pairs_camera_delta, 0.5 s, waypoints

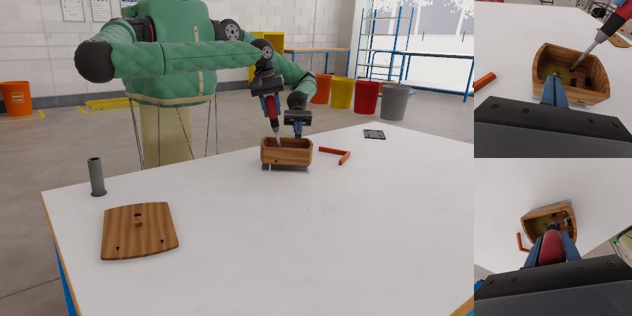R 125 -160 1209, 23 89 39, -96 15 24, 35. L 239 -94 1348, -10 73 -67, -99 -4 9, 2. Camera 477, 1 -94 -34

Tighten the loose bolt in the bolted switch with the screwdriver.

R: position x=+32 y=-5 z=+6 rotation rx=-2.4 ry=-3.7 rz=+10.1 grip=-35 | L: position x=+1 y=+2 z=+1 rotation rx=+0.4 ry=-0.1 rz=+0.0 grip=-1
